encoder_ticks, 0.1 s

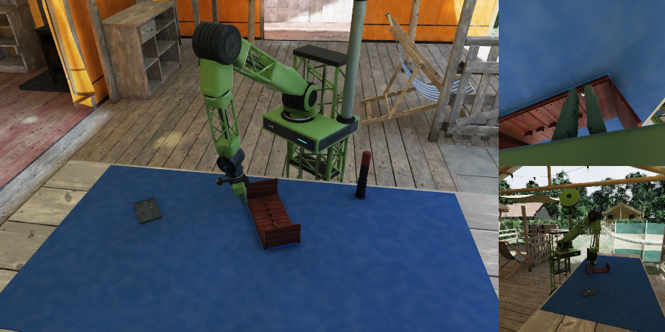R joints -13 52 138 -98 -6 -32, 539 135 41, -20 6 -98, -59 -80 7, 13. Torso joints 727. Base. Camera 1362 1135 1097, -54 -63 -56, -75 67 -3
1902,2636,3617,928,1979,1678,13,727,0,0,2048

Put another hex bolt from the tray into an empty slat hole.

1893,2615,3609,1032,2077,1695,24,727,0,0,2048
